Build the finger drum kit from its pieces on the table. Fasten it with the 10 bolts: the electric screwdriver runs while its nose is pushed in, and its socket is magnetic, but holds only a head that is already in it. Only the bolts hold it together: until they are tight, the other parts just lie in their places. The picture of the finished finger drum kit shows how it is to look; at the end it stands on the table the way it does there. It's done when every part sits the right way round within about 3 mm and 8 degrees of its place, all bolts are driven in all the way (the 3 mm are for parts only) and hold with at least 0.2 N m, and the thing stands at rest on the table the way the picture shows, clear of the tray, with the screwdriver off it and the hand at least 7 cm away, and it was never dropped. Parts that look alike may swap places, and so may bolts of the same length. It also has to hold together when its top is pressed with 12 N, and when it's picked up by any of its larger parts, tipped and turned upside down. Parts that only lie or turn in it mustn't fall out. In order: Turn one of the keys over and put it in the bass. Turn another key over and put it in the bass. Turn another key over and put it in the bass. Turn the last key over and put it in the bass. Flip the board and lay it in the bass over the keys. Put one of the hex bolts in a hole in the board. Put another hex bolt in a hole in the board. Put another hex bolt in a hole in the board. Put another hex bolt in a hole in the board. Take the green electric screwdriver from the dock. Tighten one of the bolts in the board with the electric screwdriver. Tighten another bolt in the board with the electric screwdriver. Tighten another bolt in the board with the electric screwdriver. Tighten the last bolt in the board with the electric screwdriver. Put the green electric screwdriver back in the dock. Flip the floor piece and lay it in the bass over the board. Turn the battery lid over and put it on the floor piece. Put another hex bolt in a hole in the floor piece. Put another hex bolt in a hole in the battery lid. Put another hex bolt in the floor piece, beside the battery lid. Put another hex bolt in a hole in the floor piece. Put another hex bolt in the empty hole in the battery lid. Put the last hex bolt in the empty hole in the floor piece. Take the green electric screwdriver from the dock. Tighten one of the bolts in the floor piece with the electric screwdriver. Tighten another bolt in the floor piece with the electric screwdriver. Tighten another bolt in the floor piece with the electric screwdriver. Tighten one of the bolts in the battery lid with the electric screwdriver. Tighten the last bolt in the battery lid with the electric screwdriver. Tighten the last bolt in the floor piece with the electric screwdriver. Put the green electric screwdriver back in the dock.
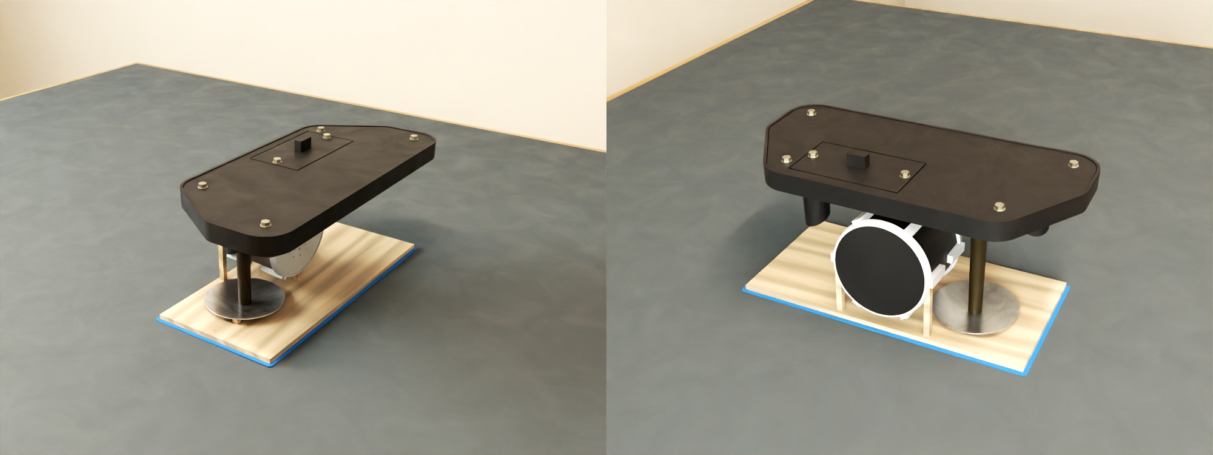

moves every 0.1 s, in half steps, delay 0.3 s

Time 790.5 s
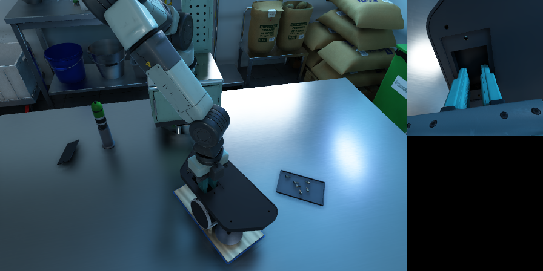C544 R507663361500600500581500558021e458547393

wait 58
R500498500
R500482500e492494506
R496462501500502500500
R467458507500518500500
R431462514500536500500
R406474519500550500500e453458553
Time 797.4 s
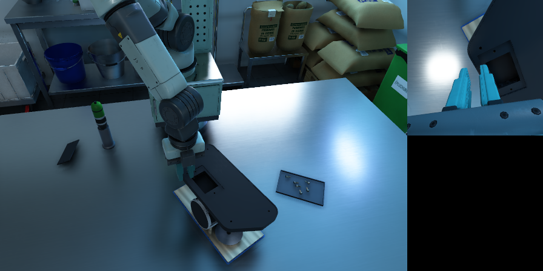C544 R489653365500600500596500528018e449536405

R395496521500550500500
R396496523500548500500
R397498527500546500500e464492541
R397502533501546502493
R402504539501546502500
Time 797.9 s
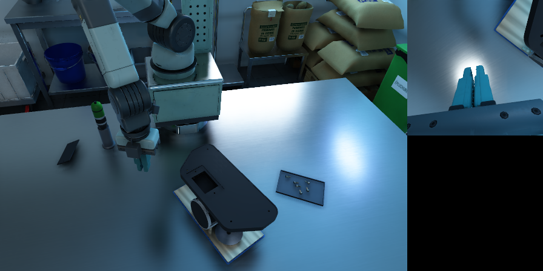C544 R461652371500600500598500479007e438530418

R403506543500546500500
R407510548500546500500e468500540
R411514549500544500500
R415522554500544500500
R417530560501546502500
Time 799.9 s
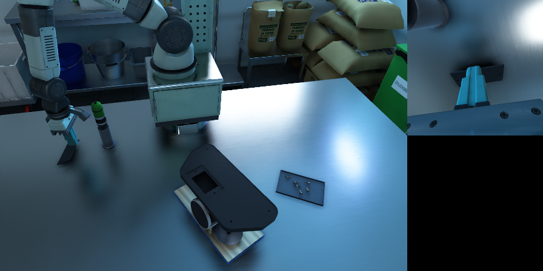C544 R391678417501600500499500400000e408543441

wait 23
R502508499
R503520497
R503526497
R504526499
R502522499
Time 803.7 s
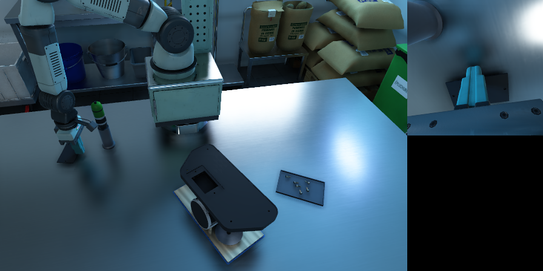C544 R394688417500600501499501400000e406550432

hold
hold
hold
hold
hold
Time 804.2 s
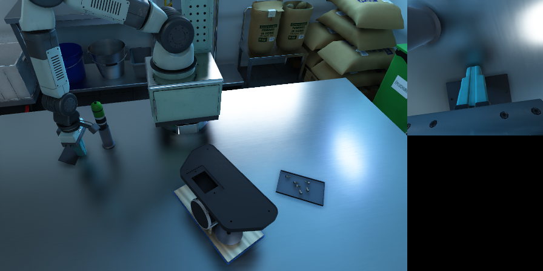C544 R395691417500600501499501400000e406552430

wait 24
R500492500
R500474500
R494460502504510499514
R483458504515528496509e504476526
R478466505525542492517
R480478507531546490500
R480488507532548488515
R480492507529550488500e482534489
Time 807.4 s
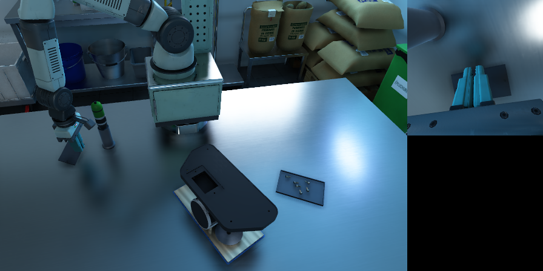C544 R393683417502600506490506401013e408547434

R480492504528552484500
R480494504527550482500
R479496503524550479500
R480498501522550476500
R482500500521550475505
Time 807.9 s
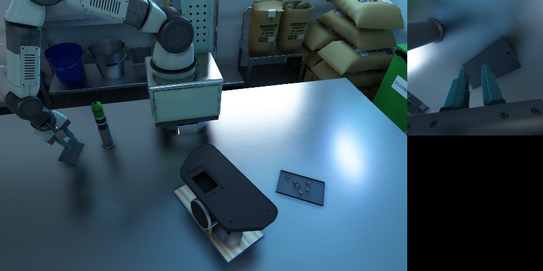C544 R388679419521594528450535421023e404554432

R483502496519548473500
R483502496517548470500e464588525
R482504497513552468497
R482508497511550470500
R483508496508544472500
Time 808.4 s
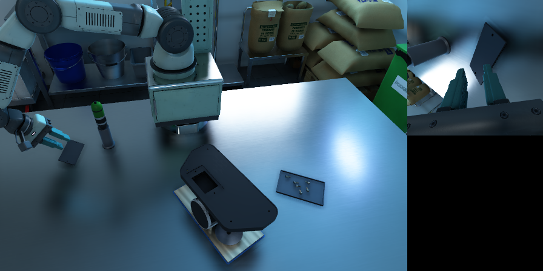C544 R382679419555579529432562460028e396572432

R486508496505540475500
R489506496503530482500
R493502498504516489500
R497502500502506496500
hold
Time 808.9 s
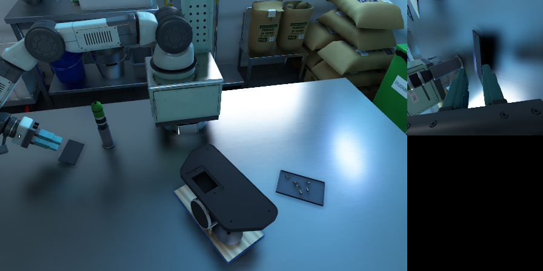C544 R377680418581558505442581495025e389596441

R500500500
hold
hold
hold
hold
hold
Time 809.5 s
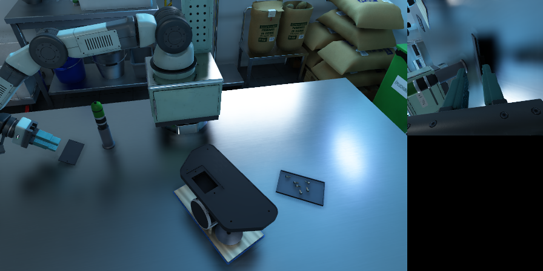C544 R377680417584554499446584500025e389601442

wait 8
R506504500
R517514501500502500500
R527522501
R530524501
R530522501
R527518501
R518512500
R508504501
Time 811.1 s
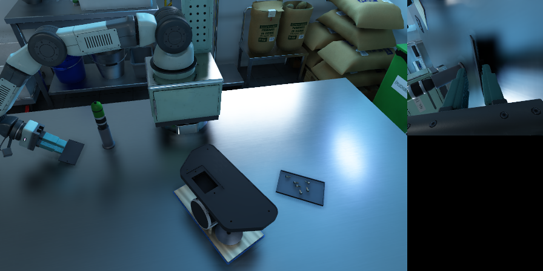C544 R381684417584554499446584501025e389599442

hold
hold
R500500500500502500475
hold
R500500500500500500500
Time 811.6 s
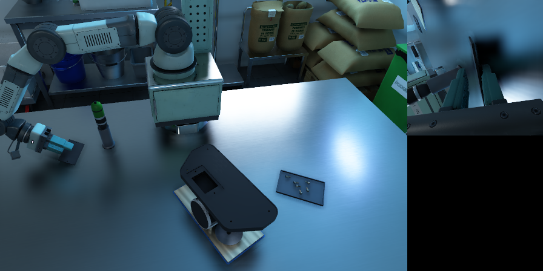C544 R386687418584554499446584501025e389597442

hold
hold
hold
hold
hold
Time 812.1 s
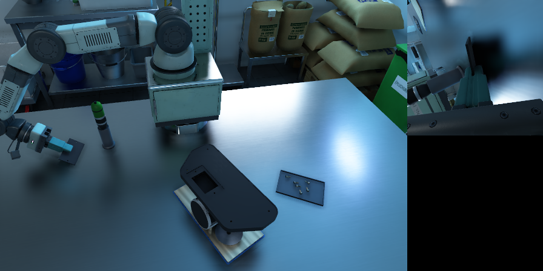C544 R386687418584554498446584501002e389597442

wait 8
R500492500
R502482499
R503474495499500511500
R510468487500500531500
R513462481500500547500e526356491
R513458478503500556500
R510462478502500558500
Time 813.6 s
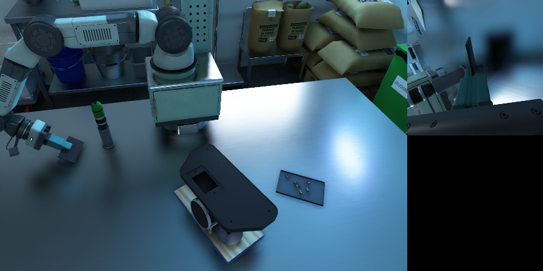C544 R386684417582557498443582501002e389591442

R512464477501500560500
R510472478502500558500
R510480478502500558500
R512488477501500557500
R511496475501500557500
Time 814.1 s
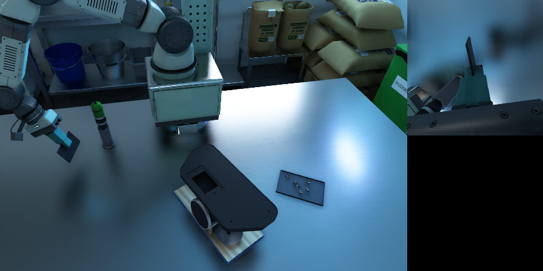C544 R390673411540592499408540502002e402554437

R511504475502500558500
R512508477503500556500
R512512477501500554500
R510520478501500554500
R510526478503500556500
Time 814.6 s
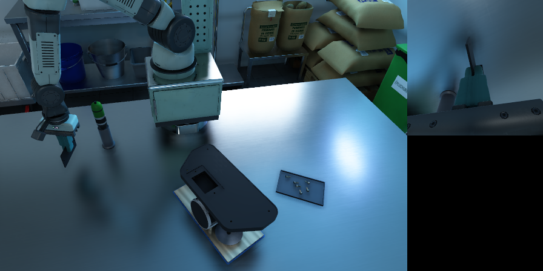C544 R393672405487599500401487502002e425538420

R512532480502500558500
R512534480502500561500
R513534481502500558500
R511530482502500548500
R507530489501500528500
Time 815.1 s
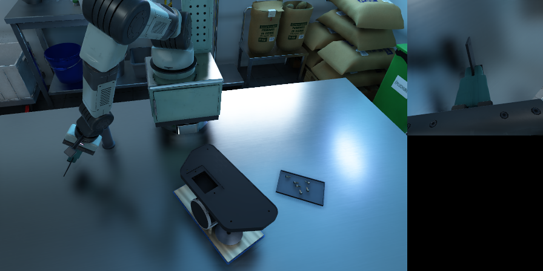C544 R396678399440580501420440502002e460554388

R503530495500500513500
hold
R500506500
hold
R500502500
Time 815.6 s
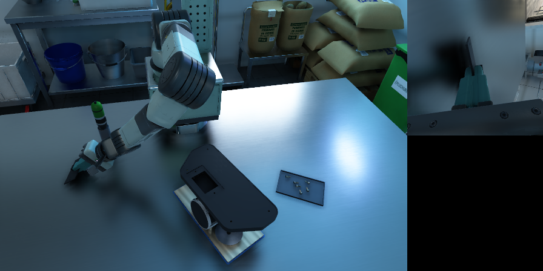C544 R398685396419559502441419501002e494586378

hold
R500502500500500500524
hold
R500500500
hold
hold
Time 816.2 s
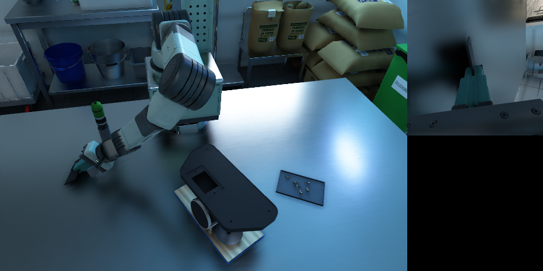C544 R398685396419559502441419501002e494587378

R500502500500500494500
R500504500501500489500
R502504499500500484500
R503504500499500483500
R504504499500500482500
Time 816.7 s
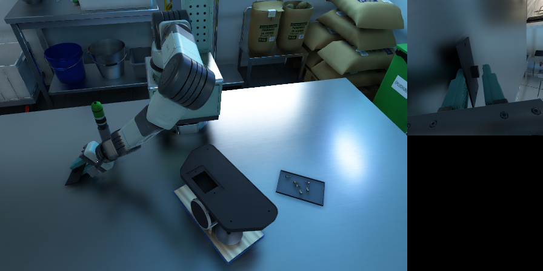C544 R398686396420560502440420501026e493586378

R504506499500500482500
R504506499499500480500
R506504500499500480500
R506504500500500482500
R507504499500500482500
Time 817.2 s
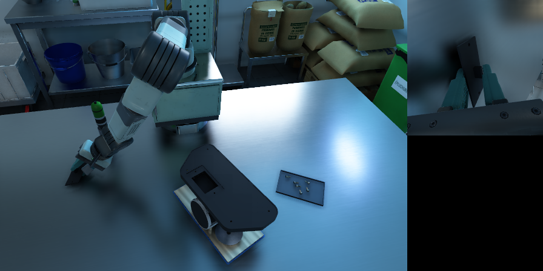C544 R399687395429571502429429501026e479575378

R508504501499500480500
R510504499500500479500
R511506501500500479500
R508506501499500480500
R508506501500500482500
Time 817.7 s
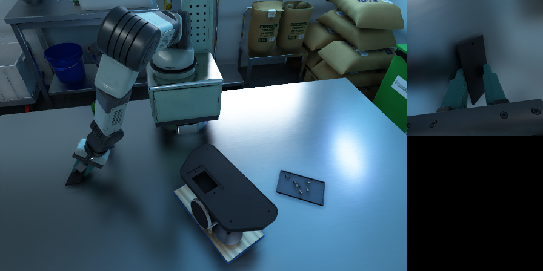C544 R401688395444583501417444502028e464564383

R507504499501500486500
R504502499501500492507
hold
hold
hold
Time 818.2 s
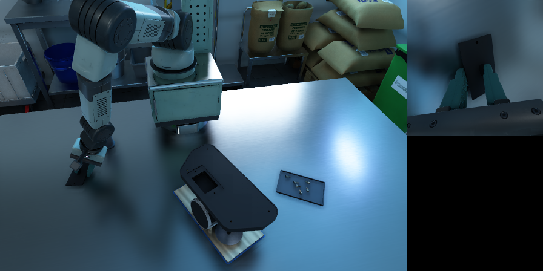C544 R403689395458591501409458502027e452558388

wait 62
R500496500
R500488500
R496484501499500490500
R490486501499500472500
R483488501499500459500
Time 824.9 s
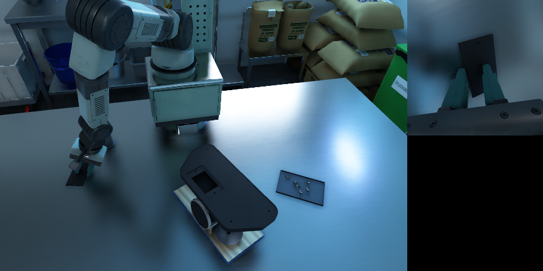C544 R403689395459591501409459502026e451557389

R481490503499500456500
R483490501499500459500
R486492499498498467500
R492496499497498479500
R497498500499500490500
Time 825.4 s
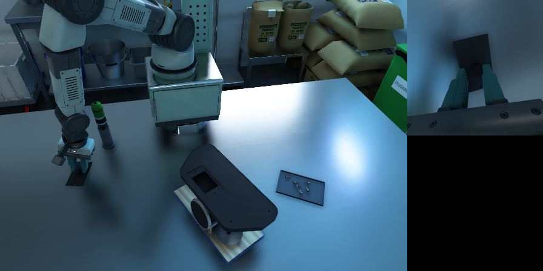C544 R400685396484599501401484502026e432549404

hold
hold
hold
hold
hold
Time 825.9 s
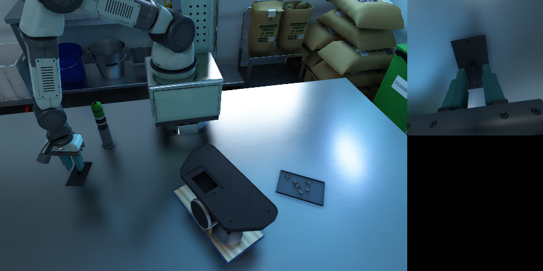C544 R398684395500600500400500501026e421549413

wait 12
R500506500
R502512499
R503518500
R502522499
R502522499
R503518500
R503512500498500501500
hold
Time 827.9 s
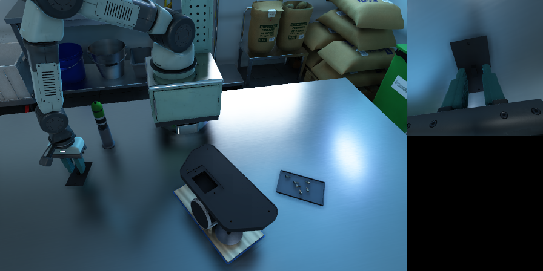C544 R399688395500600500400500502026e420552412

hold
R498500501500500500474
hold
R500500500
hold
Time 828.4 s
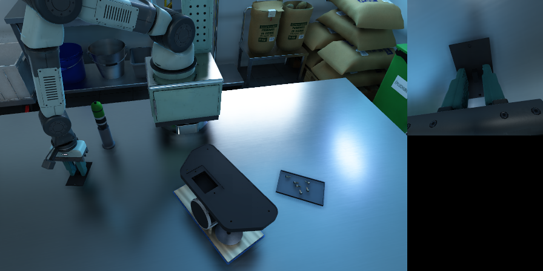C544 R399690395500600500400500502026e419554411

hold
hold
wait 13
R500488500
R500468500
R509446492500498500500
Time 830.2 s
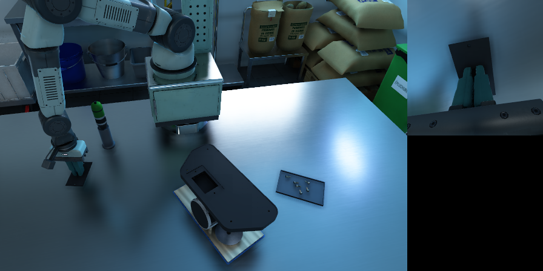C544 R399690395500600500400500502007e419554411

R527430482500496500500
R541420471502492499500e558436506
R546418464502490499500
R547420460500488500500
R550424457500488500500
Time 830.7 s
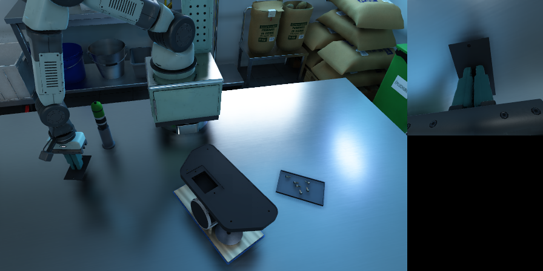C544 R403678393500600499400500499007e425545413

R556428455502488499500
R559434455502488499500
R566440454500488500500
R576446457500486500500e554470512
R583458459500486500500
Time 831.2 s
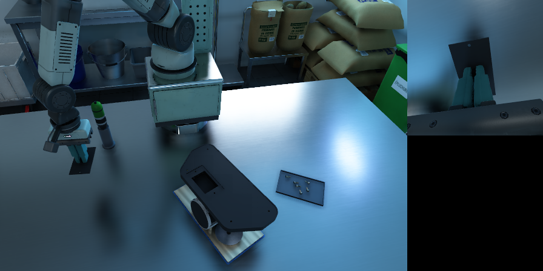C544 R417657381500600500401500488007e443530415

R586474459500486500500
R591484462500484500500
R595490467500484500500
R597494472500486497500
R601500474500484497500
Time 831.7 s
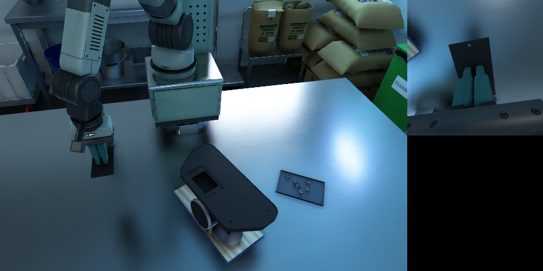C544 R436646371500600500403500477007e459523416

R601504480500484500500e540502492
R601508485500486500500
R604510493499484498500
R602512497499484498500
R603514501500484500500
